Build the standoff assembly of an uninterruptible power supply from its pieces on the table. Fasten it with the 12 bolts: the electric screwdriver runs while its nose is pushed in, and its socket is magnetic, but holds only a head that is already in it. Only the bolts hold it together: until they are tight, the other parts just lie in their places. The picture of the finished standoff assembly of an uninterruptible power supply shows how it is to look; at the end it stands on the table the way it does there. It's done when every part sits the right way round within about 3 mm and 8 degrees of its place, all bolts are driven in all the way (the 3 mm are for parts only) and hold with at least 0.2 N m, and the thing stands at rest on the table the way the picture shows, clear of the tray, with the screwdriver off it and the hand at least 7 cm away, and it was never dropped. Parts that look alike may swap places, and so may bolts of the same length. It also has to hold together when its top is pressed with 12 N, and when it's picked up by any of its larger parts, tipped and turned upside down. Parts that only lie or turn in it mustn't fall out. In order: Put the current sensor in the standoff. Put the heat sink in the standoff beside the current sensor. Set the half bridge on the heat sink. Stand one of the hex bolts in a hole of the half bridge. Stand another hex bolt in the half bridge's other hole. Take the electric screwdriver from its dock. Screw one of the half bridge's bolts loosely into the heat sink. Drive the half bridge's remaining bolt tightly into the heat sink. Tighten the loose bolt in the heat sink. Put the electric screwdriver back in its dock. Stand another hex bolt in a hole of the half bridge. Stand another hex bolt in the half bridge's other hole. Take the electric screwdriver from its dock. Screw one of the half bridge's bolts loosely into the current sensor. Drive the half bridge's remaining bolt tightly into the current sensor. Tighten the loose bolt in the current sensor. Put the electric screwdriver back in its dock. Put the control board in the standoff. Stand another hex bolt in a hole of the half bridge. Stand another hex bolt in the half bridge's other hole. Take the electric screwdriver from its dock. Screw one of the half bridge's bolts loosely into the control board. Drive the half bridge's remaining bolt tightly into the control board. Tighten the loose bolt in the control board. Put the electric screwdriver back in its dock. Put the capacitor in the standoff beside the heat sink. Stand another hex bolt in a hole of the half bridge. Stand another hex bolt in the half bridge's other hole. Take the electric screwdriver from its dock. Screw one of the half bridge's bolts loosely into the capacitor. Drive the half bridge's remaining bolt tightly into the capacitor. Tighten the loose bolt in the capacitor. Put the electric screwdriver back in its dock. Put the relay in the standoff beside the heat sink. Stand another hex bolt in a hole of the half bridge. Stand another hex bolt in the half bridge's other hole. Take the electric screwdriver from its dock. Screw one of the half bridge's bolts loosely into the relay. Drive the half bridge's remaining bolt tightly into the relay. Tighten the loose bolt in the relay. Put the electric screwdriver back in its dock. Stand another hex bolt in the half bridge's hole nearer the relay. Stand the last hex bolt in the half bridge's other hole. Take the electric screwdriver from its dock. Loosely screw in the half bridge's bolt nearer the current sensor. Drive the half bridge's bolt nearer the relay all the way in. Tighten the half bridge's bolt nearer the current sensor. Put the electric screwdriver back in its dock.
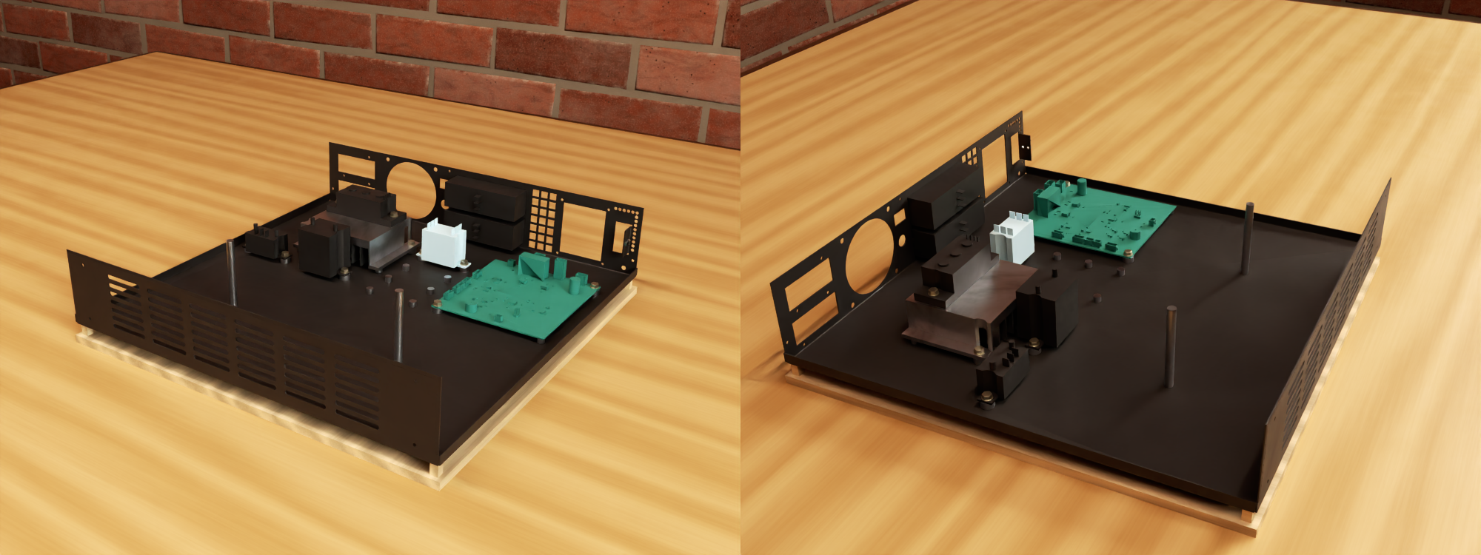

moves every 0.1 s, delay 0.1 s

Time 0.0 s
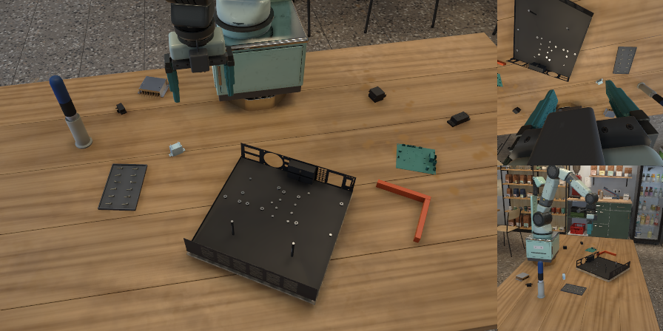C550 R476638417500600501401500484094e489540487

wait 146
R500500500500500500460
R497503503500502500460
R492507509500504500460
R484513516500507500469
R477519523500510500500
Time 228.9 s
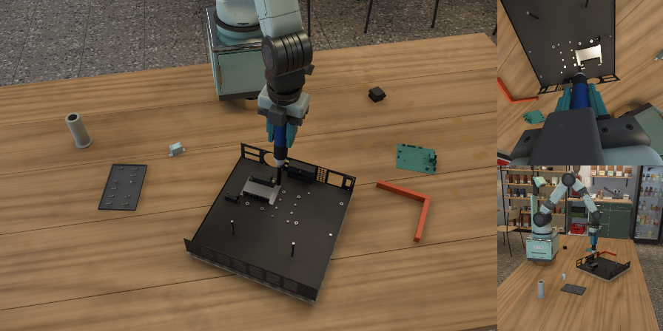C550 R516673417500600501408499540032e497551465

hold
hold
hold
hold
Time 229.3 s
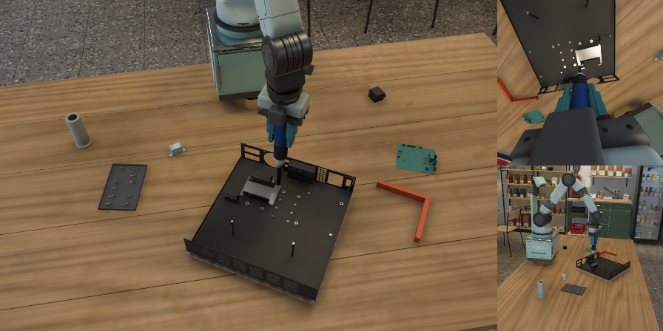C550 R516673417500600501408499540032e497551465

hold
R500497501
hold
R501498501
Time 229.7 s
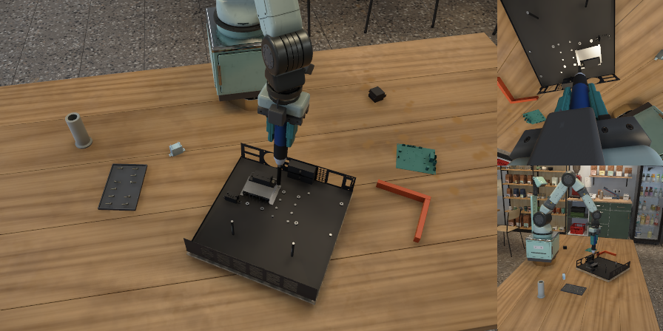C550 R516672418500600501408499540032e497551465

hold
hold
R500500500
R500501500
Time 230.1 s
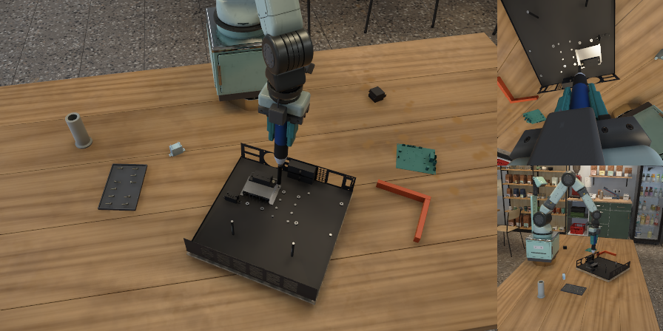C550 R516672418500600501408499540032e497550466

R500501500
R500501500
R500499500
hold
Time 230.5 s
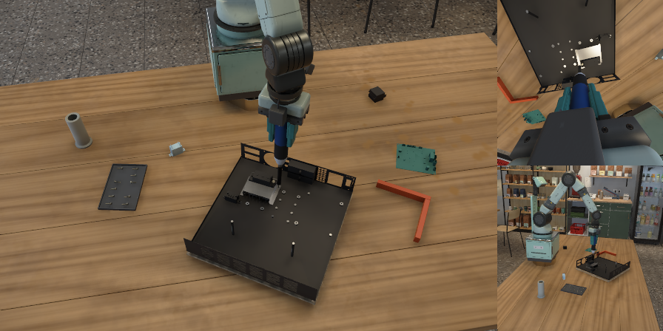C550 R516673418500600501408499540032e497551465

hold
hold
hold
hold
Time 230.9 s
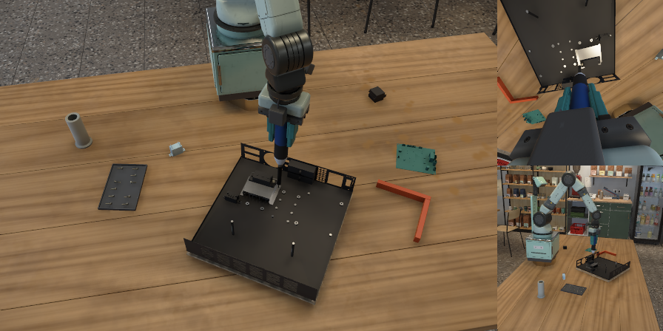C550 R516673418500600501408499540032e497551465

hold
hold
hold
R500498500
